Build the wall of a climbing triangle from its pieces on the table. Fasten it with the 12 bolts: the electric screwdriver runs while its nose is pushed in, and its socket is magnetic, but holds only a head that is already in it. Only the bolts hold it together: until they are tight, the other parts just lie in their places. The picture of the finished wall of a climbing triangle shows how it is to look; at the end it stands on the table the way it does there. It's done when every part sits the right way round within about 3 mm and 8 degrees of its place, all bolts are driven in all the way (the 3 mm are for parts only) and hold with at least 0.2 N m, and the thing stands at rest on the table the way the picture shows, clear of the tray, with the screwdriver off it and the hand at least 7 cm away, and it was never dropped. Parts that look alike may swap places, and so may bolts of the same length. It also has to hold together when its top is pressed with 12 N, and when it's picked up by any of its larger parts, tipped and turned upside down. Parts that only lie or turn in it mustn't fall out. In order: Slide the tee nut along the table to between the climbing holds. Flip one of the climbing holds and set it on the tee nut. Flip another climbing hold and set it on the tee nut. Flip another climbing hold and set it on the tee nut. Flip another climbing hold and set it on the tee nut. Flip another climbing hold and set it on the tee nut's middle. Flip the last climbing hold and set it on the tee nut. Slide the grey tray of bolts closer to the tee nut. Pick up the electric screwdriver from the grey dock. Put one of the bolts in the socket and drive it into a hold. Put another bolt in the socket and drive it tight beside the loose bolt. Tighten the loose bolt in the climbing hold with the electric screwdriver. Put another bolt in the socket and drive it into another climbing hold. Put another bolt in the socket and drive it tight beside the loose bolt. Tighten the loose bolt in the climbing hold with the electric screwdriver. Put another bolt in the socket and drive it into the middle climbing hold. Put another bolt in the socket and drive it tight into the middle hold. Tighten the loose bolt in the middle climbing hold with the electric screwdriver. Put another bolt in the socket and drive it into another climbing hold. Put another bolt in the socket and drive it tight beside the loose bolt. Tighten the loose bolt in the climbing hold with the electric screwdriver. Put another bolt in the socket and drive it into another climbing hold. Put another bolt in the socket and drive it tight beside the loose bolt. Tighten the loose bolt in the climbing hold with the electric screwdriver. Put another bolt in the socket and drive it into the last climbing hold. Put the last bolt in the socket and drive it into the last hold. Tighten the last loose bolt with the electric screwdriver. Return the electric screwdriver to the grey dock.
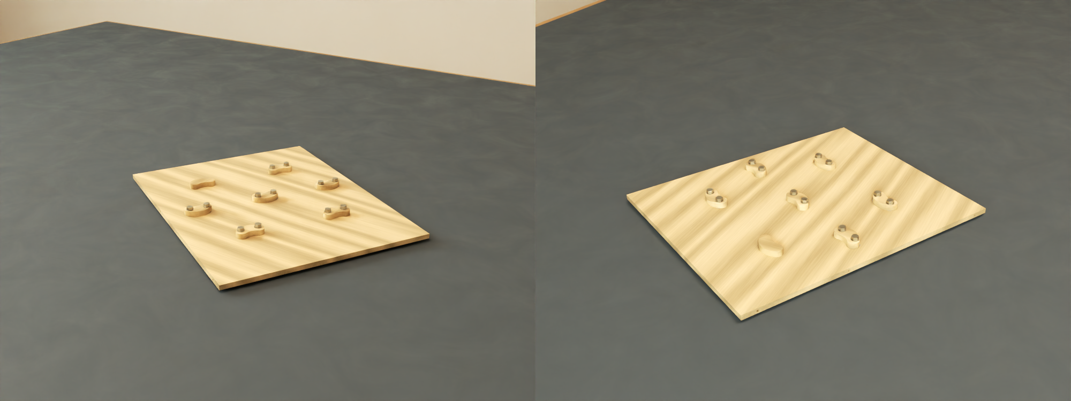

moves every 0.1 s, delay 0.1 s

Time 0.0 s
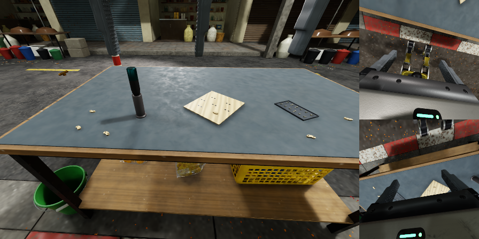C537 R556512302500600500400500505110e605491262 L491512304500600500600500495110e428491292

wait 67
B500500499
R501500499 L501500500 B500500494
R504500497500501500500 L504500500500501500500 B500500486
R508500495500503500500e505500492 L509500501500503500500 B501500477
R511500493500504500500 L511500501500504500500 B501500468
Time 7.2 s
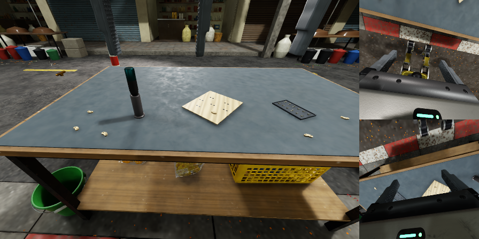C537 R557512301500600500400500506110e606491261 L493512304500600500600500494110e430491292

R511500492500504500500e507500487 L511500501500504500500 B501500460
R511500492500504500500 L511500500500504500500 B501500453
R510500492500503500500e506499488 L511500500500504500500 B502500446
R509500493500503500500 L510500500500503500500 B502500440
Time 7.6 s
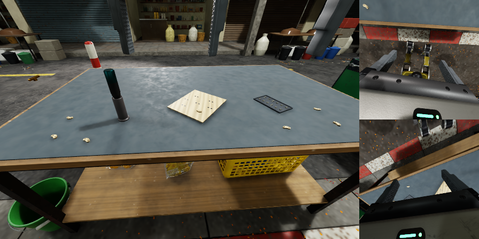C536 R563510297500600500401500513110e611489254 L499511303500600500599500487110e436489293

R508500493500503500500e505499489 L509500500500503500500 B502500434
R508500493500503500500 L509500500500503500500 B502500429
R507499494500503500500e504499490 L508500500500502500500 B502500425
R506500495 L507500499501502500500 B502500421
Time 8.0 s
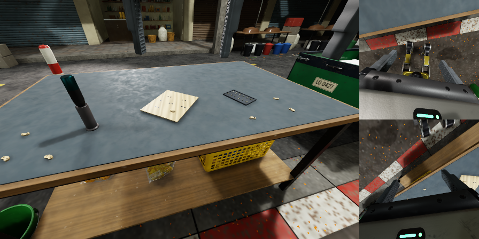C537 R566510292500600500402500519110e611489247 L503511303500600500598500480110e439489294

R505500495500502500500 L506500499501502500500 B503500419
R505500496e501500493 L505500500500502500500 B503500417
R503500498 L503500501 B503499416
R501499498 B502499416
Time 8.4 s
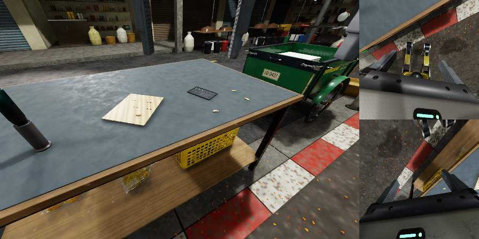C538 R569511292500600500402500522110e613490246 L506511304500600500598500478110e442489295

L501500499 B502500418
R499500501 L499500499 B502500420
R497500502 L497500500 B502500423
R497500503 L497500501500499500500 B502500426
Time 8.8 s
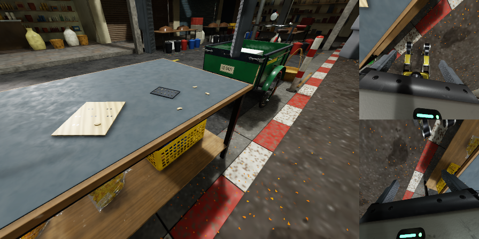C538 R569510291500600500402500522110e613489244 L506510303500600500597500478110e442488294

R496500503500499500500 L496500500500498500500 B502500430
R495500504500498500500e498500507 L494500500 B502500436
R495500505500497500500 L493500500500498500500 B502500442
R494500506e497500510 L492500500500497500500 B502500449
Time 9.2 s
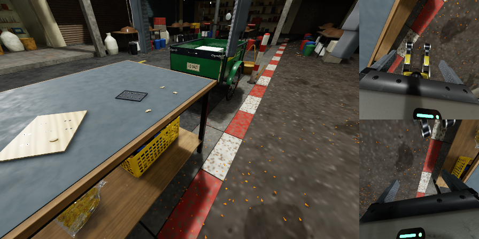C538 R569512294500600500402500519110e613490249 L505512304500600500598500480110e442490295

R492500506500497500500 L492500500500497500500 B501500456
R491500507500497500500e495500511 L491500500500497499500 B501500464
R491500507500497500500 L490500500500497499500 B501500471
R490500508500496500500e493500512 L489500500500497500500 B501500480
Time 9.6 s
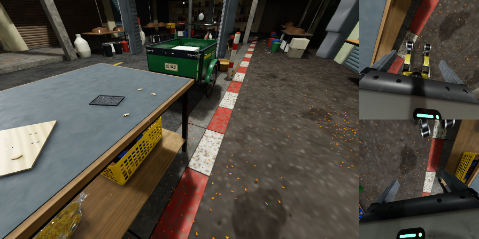C537 R563512299500600500401500514110e610490256 L499512306500600500599500486110e435490295

R489500508500496500500 L489500500500496500500 B500500488
R489500508500496500500 L488500499500496500500 B503500496
R490500507500497500500e493500511 L489500499500496500500 B513500500
R493500506500498500500 L492500501 B529500500
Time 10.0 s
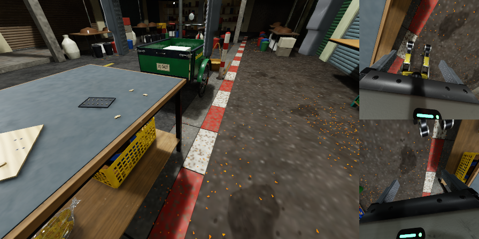C537 R556512303500600500400500506110e605490262 L492512305500600500600500493110e429491293

R496501505 B543500499
R499501503500499500500 L499501502 B551500499
B551500500
R499500500 L499500499500499500500 B542500500
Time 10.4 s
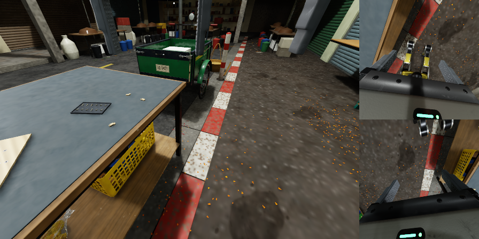C538 R557511305500600500400500505110e607490264 L493512306500600500600500495110e430491294

L500500499 B528500499
B511500500
R500499499 L500499498 B500500505
R497499501500499500500 L496499498500499500500 B497500513
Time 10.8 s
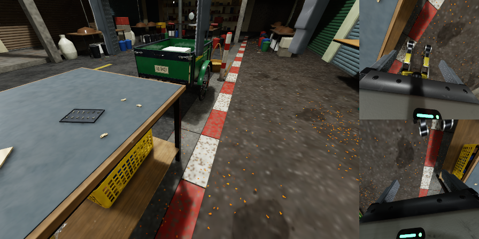C537 R553512301500600500400500505110e602490260 L488513303500600500600500495110e425492291

R492500504500497500500 L492500499500498500500 B499500521
R489501507500496500500 L490501500500497500500e490497496 B501500530
R489500507500496500500 L489500499500496500500 B502500538
R489500507500497500500 L489499498500496500500 B502500546
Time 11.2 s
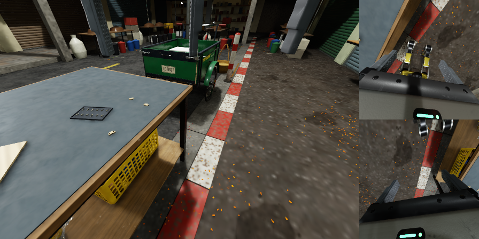C537 R552510304500600500400500500110e602488264 L488511302500600500600500499110e425489289

R489501507500497500500 L489500499500496500500 B502500553
R489500506500497500500 L489500498500497500500 B502500560
R490499505500496500500 L490500498500497500500 B502500565
R491500505 L491500498500497500500e492498495 B502500570
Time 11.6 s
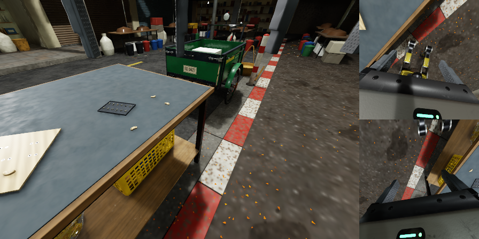C537 R544513306500600500400500494110e596489267 L480513300500600500600500506110e417492286

R492500505500498500500 L493500498500497500500 B503500575
R493500504501498500500 L493499498500498500500 B503500579
R494500503501497500500 L494500499500498500500 B502500581
R495500502 L495500499 B502500582
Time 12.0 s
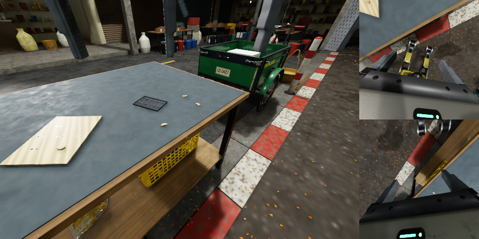C537 R542510308500600500400500490110e595485270 L478510300500600500600500510110e416489285

R496500501500499500500 L497500499500499500500 B502500583
R498500501 L498500500 B503500583
R499500500 B503500582
B502500581
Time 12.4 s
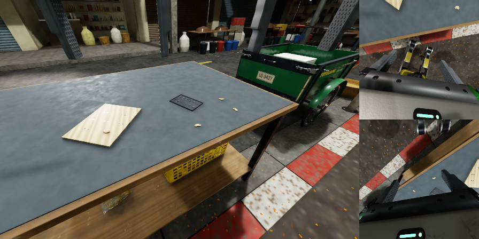C537 R541511312500600500401500487110e594486274 L477512301500600500599500512110e415491286

R501500499 L502500500 B502501578
R503500498500501500500 L503500500500501500500 B502501574
R505500498500502500500 L505500501 B502500569
R507500497500502500500 L506500502500502501500 B502500563
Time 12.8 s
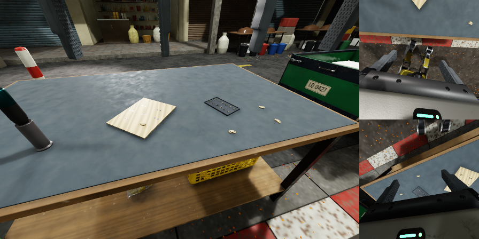C538 R548511310500600500401500488110e601486272 L484511300500600500599499511110e422490285

R508500496500502500500 L507500501500503501500 B502500557
R508500496500503500500 L508500502500503500500 B501500551
R509500495500503500500 L508500502 B501500544
R510500494500503500500 L509500501500503500500 B501500536
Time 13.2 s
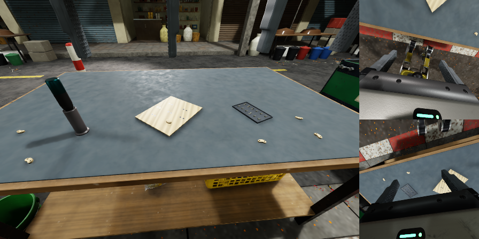C538 R546509309500600500400500492110e599485270 L482510302500600500600500507110e420488287

R511500495500503500500 L510500502500504500500 B501500528
R511500494500504500500 L511500502500504500500 B501500520
R511500493500504500500 L511500501500504500500 B500500511
R512500493500504500500 L512500501500504500500 B503500503
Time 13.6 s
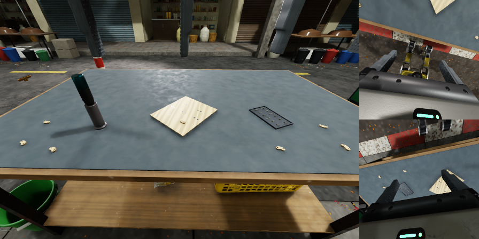C537 R552513305500600500400500499110e602490265 L487513302500600500600500501110e424492289

R511500493500503500500 L511500501500503500500 B513500500
R508500496500502500500 L508500502500502500500 B523500500
R504501500 B525500500
L501500501 B515500500
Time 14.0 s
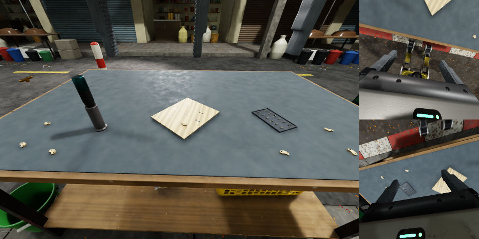C538 R558511301500600500400500505110e607489261 L493511302500600500600500495110e430489290

R500499498500501500500
R500499497
hold
hold
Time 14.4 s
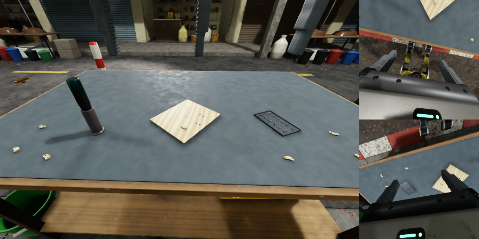C537 R560514302500600500400500504110e610493263 L496514303500600500600500496110e433493290

hold
hold
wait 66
R501502501500500500460 L500502501500499500460
R504506502500501500460e503501496 L501506505500497500460e498497497
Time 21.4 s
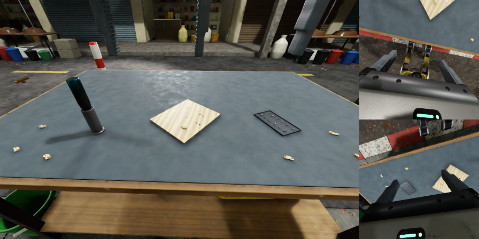C537 R560514302500600500400500504110e610493263 L496515303500600500600500496110e433493290

R509514505500503500460 L503513511500495500460e498494495
R516524508500505500471 L505522518500491500460e499494495
R521533510500506500500 L507530525500487500462e502495497
R523538512500507500500 L509534529500485500500
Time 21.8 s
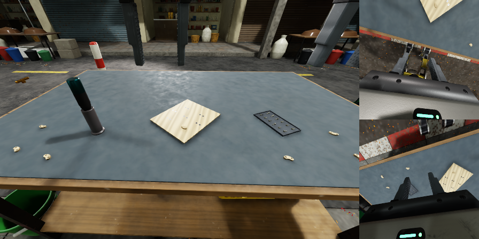C537 R564520304500600500400500508042e613496262 L497520307500600500600500504039e432491289

R523539512500508500500 L509535530500485500500e509508508
R524539511500508500500 L508537531500485500500
R524538510500507500500 L507536531501485500500
R523539510500507500500e512518493 L508535530501485500500
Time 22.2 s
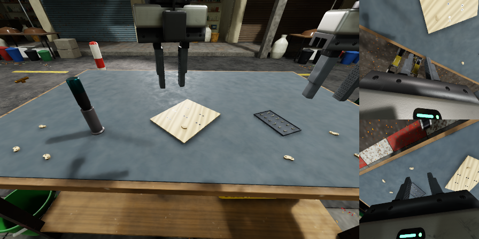C537 R574537309500600500402500519042e620505259 L500535320500600499596501526030e436494292

R522540512500507500500 L508536530501485499500
R521539512500507500500 L509536529501484499500
R520539511500507500500 L508536529500484500500
R516537509501505500500 L509536528500485500500
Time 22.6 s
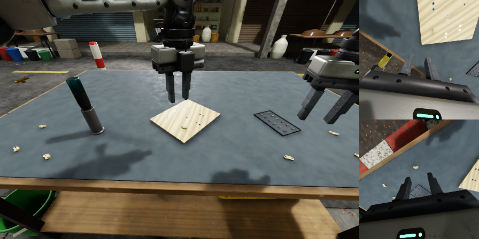C537 R583554314500600499404500529042e625514257 L503551333500600500588500548030e441501297

R511535507501503500500 L508537527500486500500
R506532504500502499500e503508499 L506538526501486500500
R503532503500502500500 L505537523501488500500
R502532501500501500500 L503534517501491500500
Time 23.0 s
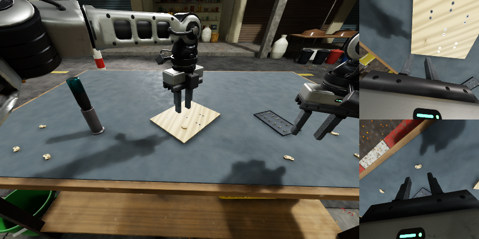C537 R589569317500600499406501535042e627519257 L507567345500600499575501566030e449510302

R501532500 L502531510500495500500
R500529499 L500529506
R500525500 L500526503501499500500
R500518500 L500518501
